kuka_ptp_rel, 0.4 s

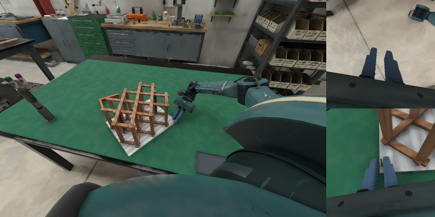R joints 60 56 -88 57 -44 83 -121, 432 -342 28, -21 74 -64, 96 28 0, 12. L joints 119 65 -109 114 -76 92 -32, 401 290 272, 1 0 -100, -98 -17 -1, 16. Torso joints 382. Base. Head -33 45. Camera 98 -44 552, 60 -38 -71, -54 -84 0

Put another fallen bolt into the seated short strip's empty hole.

R: PTP_REL {A1 -0.45, A2 -0.53, A3 0.04, A4 -0.87, A5 0.03, A6 -0.05, A7 -0.56}
